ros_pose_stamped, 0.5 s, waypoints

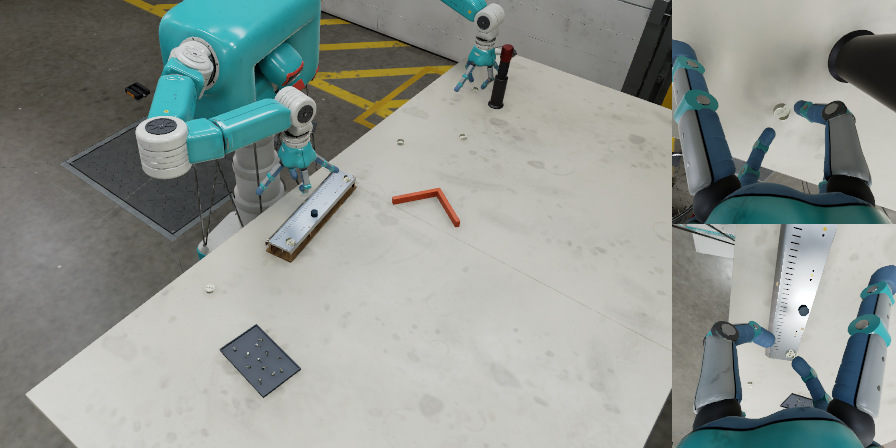R 340 -282 139, 0 0 -100, 81 -59 0, 30, tips 0 -22 111, 95 0 110, 0 22 111, -96 0 108. L 505 519 33, 0 0 -100, 91 -40 0, 34, tips 0 24 123, 96 0 109, 0 -24 123, -93 0 111. Base. Camera 953 -1206 1091, -35 63 -70, 87 49 0
right_pose: {position: {x: 0.3405, y: -0.2818, z: 0.1389}, orientation: {x: -0.892, y: -0.453, z: 0.000, w: 0.001}}
right_gripper: {position: 0.0297}
right_thumb: {thumb_x: 0.0000, thumb_y: -0.0215, thumb_z: 0.1113}
right_index: {index_x: 0.0951, index_y: 0.0000, index_z: 0.1096}
right_middle: {middle_x: 0.0000, middle_y: 0.0215, middle_z: 0.1113}
right_ring: {ring_x: -0.0960, ring_y: 0.0000, ring_z: 0.1085}
left_pose: {position: {x: 0.5049, y: 0.5189, z: 0.0333}, orientation: {x: -0.838, y: -0.545, z: 0.001, w: 0.002}}
left_gripper: {position: 0.0340}
left_thumb: {thumb_x: 0.0000, thumb_y: 0.0239, thumb_z: 0.1231}
left_index: {index_x: 0.0959, index_y: 0.0000, index_z: 0.1089}
left_middle: {middle_x: 0.0000, middle_y: -0.0236, middle_z: 0.1227}
left_ring: {ring_x: -0.0930, ring_y: 0.0000, ring_z: 0.1114}
base: {forward: 0.0000, left: 0.0000, turn_left: 0.000}

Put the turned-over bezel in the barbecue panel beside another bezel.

right_pose: {position: {x: 0.3404, y: -0.2817, z: 0.1389}, orientation: {x: -0.892, y: -0.453, z: 0.000, w: 0.001}}
right_gripper: {position: 0.0293}
right_index: {index_x: 0.0963, index_y: 0.0000, index_z: 0.1090}
right_middle: {middle_x: 0.0000, middle_y: 0.0219, middle_z: 0.1112}
right_ring: {ring_x: -0.0961, ring_y: 0.0000, ring_z: 0.1084}
left_pose: {position: {x: 0.5049, y: 0.5194, z: 0.0419}, orientation: {x: -0.838, y: -0.545, z: 0.001, w: 0.003}}
left_gripper: {position: 0.0360}
left_thumb: {thumb_x: 0.0000, thumb_y: 0.0246, thumb_z: 0.1231}
left_index: {index_x: 0.0951, index_y: 0.0000, index_z: 0.1091}
left_middle: {middle_x: 0.0000, middle_y: -0.0250, middle_z: 0.1227}
left_ring: {ring_x: -0.0966, ring_y: 0.0000, ring_z: 0.1078}
